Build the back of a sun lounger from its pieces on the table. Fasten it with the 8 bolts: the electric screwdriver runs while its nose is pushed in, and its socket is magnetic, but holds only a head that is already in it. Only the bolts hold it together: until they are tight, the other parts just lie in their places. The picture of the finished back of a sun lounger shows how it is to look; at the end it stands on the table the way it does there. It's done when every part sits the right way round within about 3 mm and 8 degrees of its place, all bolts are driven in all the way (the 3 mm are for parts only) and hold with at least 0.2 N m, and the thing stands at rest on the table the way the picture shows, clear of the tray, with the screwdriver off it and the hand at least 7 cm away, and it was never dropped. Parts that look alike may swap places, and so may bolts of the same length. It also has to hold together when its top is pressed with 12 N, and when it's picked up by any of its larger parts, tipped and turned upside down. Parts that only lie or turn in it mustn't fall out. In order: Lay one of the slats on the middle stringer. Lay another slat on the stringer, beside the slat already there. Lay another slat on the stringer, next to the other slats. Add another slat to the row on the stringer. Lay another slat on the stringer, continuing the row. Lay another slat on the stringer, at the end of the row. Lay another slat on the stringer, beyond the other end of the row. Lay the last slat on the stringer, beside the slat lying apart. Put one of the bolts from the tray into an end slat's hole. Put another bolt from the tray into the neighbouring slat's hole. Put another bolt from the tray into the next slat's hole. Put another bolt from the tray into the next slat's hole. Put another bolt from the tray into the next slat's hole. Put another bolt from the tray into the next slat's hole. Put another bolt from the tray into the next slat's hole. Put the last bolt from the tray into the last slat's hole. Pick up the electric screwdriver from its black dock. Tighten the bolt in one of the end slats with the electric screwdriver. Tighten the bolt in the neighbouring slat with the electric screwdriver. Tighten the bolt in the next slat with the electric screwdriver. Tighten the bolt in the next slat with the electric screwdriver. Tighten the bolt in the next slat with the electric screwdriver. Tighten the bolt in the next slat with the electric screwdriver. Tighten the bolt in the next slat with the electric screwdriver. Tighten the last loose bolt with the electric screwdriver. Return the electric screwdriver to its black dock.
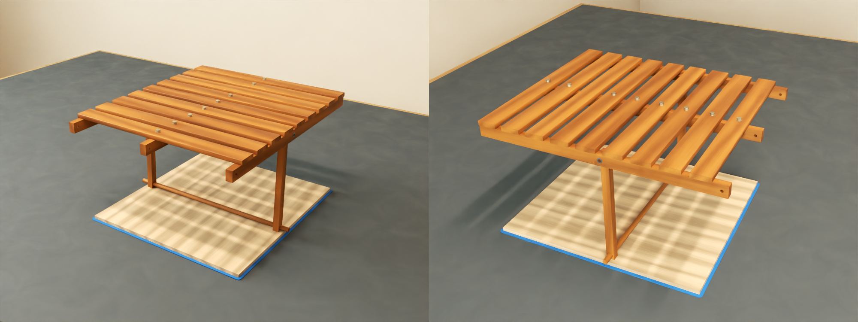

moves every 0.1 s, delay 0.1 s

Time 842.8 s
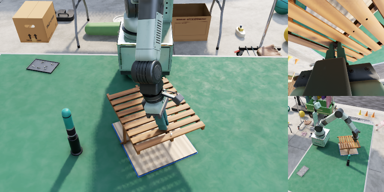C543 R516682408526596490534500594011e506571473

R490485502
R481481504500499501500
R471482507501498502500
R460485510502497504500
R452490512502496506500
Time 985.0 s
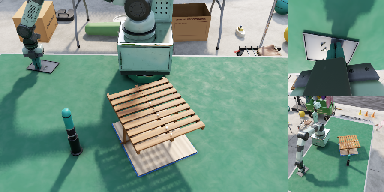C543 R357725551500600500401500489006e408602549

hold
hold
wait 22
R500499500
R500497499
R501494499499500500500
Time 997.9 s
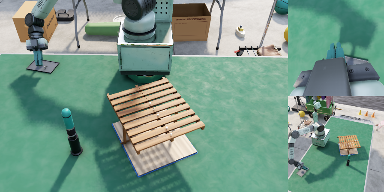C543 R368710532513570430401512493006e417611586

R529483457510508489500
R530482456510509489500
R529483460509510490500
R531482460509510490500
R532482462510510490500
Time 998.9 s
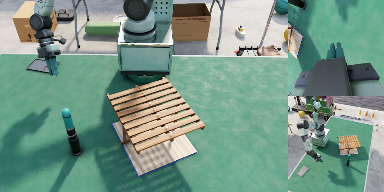C543 R400693494518585451415539536006e422576553

R540488466510511492500
R542486467510511492500
R543484469510511492500
R542484472511511493500
R542485474511512494500
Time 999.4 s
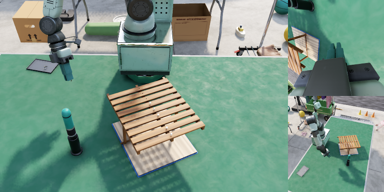C543 R422686476522590463431541559006e434563530

R544485474511512494500
R546485474510512494500
R548484475511512494500
R546485478511512495500
R546486480511512495500
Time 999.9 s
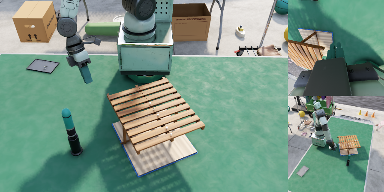C543 R448677462525594478452532582006e458552511

R546487481511512495500
R548488480511513496500
R548490481511513496500
R548494482512513496500
R547498483512512497500
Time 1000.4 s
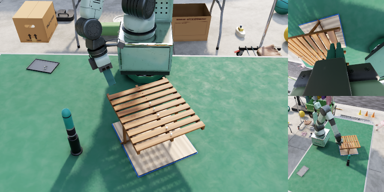C543 R470672453528596490472518594006e472550504

R547504484511512498500
R544509485509511498500
R538513488507508498500
R530515490505506498500
R519514494503504499500
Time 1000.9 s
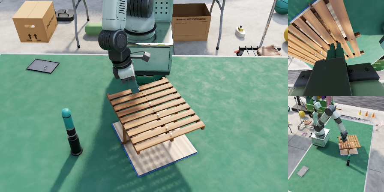C543 R493676446530595501490502599006e483553494

R511511496
R504506499
hold
hold
hold
hold
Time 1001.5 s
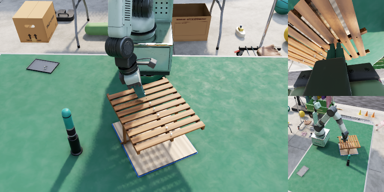C543 R497679445531595502492500600006e484556489

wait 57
R502501500500500501500
R504502501
R505504502500500502500
R505505501500500502500
R504504501500500502500
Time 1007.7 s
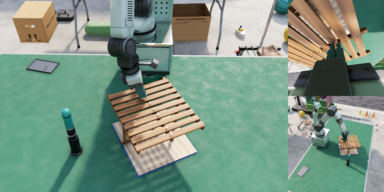C543 R499681445528596502492500600006e486556489

R502503500
R501502500
R500502500
R500502500
hold
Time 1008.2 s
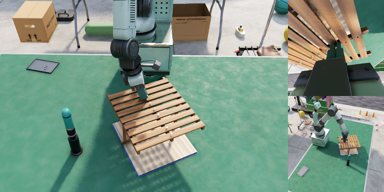C543 R499682445528596502492500600006e486557488

R500502499
hold
hold
R500503499
hold
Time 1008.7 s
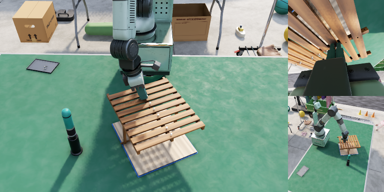C543 R499682445528596502492500600006e486557488

hold
hold
hold
hold
hold
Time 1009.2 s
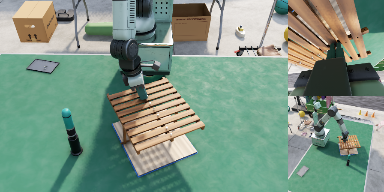C543 R499682445528596502492500600006e486557488

hold
hold
R500502499
R499501499
hold
R500501499
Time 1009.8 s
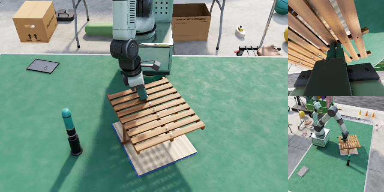C543 R499682445528596502492500600006e486557488

hold
R501500499
R501500499
R501501499
hold
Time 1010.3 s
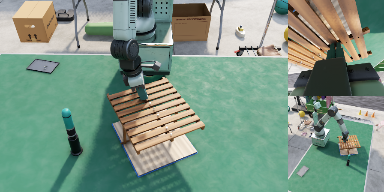C543 R499682445528596502492500600006e486557487

R500501500
R500501500
R500502500
R500501500
hold
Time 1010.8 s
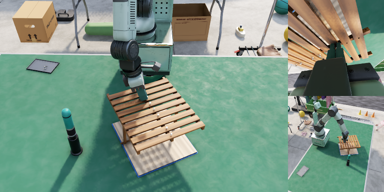C543 R499683445528596502492500600006e486557487

hold
hold
hold
hold
hold
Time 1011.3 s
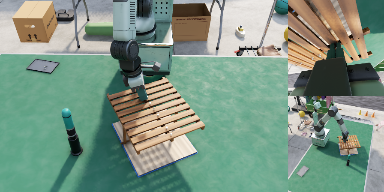C543 R499683445528596502492500600006e486557487

hold
hold
R500500500500500500514
R500500500500500500505
hold
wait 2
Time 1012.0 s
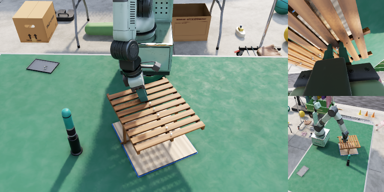C543 R499683445528596502492500600016e486557487

hold
hold
hold
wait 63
R500498500
R500495501
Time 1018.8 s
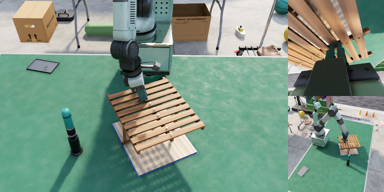C543 R499683445528596502492500600011e486557487

R496488502500501500500
R490481504500503501500
R482477506500506501500
R476478509500509501503
R469484512500513501500
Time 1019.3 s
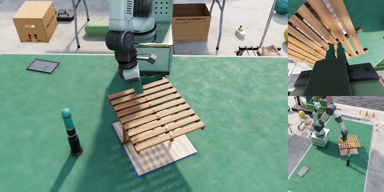C543 R492673447527596499500500600012e486552496

R464489515500516501497
R462494515500518502500
R460498515501519502500
R461501516501518502500
R461503516501519502500
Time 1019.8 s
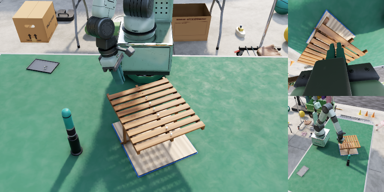C543 R472670455523597492532500595007e482548504

R463504517501519502500
R462504518501519502500
R464505517501519502500
R465506518501519502500
R466508518502519502500
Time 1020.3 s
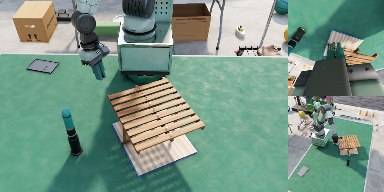C543 R455672463517598487560500580007e477548506

R464509519502519502500
R463510520502519502500
R464510521501519501500
R466510522501519501500
R469510522502518501500
